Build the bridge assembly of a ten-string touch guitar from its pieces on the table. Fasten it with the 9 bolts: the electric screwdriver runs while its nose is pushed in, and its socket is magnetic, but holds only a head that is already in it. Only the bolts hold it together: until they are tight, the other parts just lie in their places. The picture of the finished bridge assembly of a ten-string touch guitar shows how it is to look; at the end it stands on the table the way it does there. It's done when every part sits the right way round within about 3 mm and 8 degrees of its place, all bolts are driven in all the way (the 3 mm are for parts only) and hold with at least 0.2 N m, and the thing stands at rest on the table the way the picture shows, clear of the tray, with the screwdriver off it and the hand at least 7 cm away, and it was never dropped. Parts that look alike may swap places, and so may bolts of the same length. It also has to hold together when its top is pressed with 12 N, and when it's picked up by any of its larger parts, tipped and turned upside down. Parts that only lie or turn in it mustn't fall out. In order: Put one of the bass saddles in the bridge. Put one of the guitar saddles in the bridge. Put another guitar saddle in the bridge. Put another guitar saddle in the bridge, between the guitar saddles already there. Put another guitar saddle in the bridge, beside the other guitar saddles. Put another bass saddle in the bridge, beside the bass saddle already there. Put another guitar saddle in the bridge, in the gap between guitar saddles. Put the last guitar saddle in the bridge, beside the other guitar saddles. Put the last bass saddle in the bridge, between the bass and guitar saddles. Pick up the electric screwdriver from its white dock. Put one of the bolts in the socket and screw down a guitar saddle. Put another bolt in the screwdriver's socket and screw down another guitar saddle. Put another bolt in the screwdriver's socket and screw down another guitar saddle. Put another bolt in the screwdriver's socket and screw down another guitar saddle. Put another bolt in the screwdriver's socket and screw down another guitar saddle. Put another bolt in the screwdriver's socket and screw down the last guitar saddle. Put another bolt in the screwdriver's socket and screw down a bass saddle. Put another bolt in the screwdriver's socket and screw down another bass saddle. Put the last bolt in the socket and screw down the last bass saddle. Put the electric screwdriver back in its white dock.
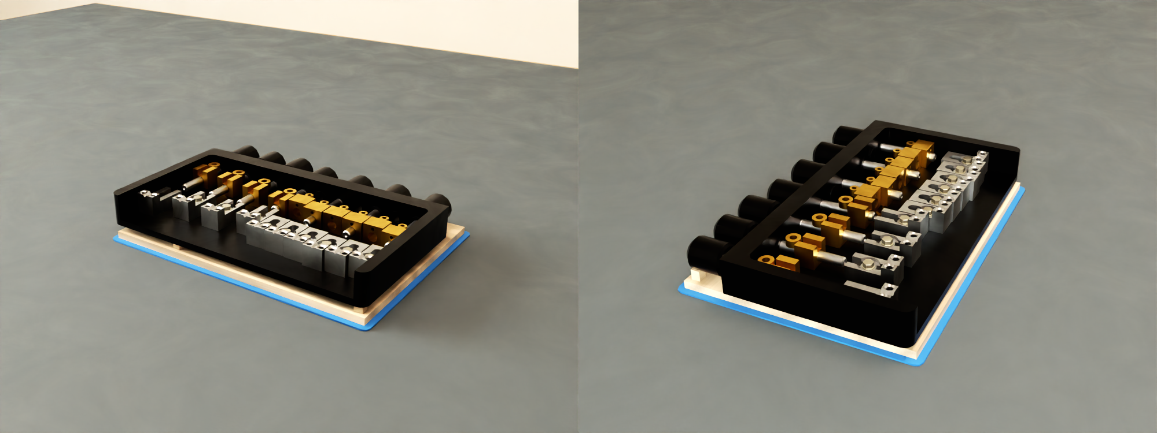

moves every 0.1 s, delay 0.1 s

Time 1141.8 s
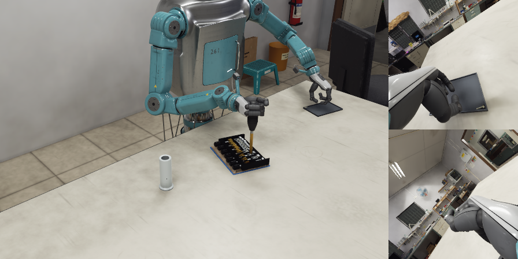C528 R569646570594493468468498405000t536563603i520534572m506533571e471674638 L646696682492598485421503561003t518466606i518440608m507457574e620642776

R500505500
hold
hold
hold
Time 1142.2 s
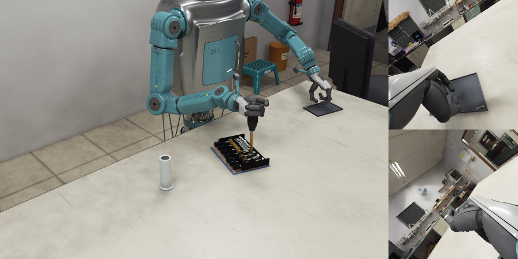C528 R569647570595493468468498405000t536563603i520535572m506533571e472674640 L646696682492598484421503561003t518466606i518440608m507457574e620642776

hold
hold
Rm499511486
R500501500
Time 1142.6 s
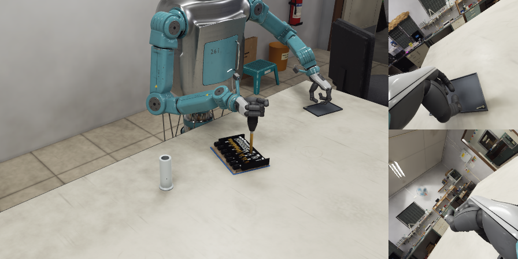C528 R569647570595494468468498405000t536563603i520535572m506533571e472674640 L646696682492598485421503561003t518466606i518440608m507457574e620642776

R499499500
hold
hold
hold
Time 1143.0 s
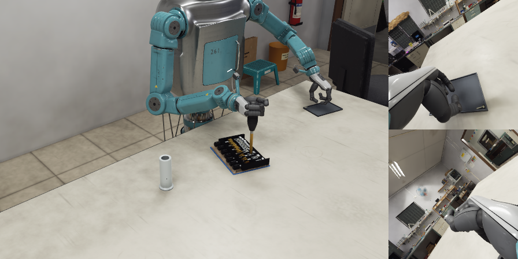C528 R569647570594493468468498405000t536563603i520535572m505534571e472674640 L646696682492598485421503561003t518466606i518440608m507457574e620642776

Ri501510484
hold
Rm500511486
R500501500
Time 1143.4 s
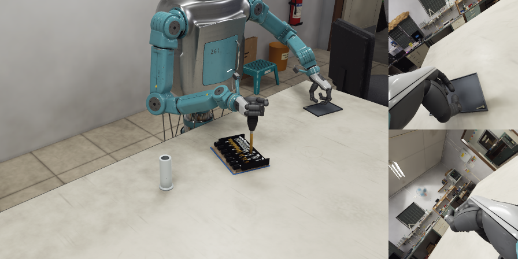C528 R569647570594493468468499405000t536563603i519535572m505534571e472674640 L646696682492598485421503561003t518466606i518440608m507457574e620642776

R501503500i502510484
R501504500
R500504500m501510486
R500504500
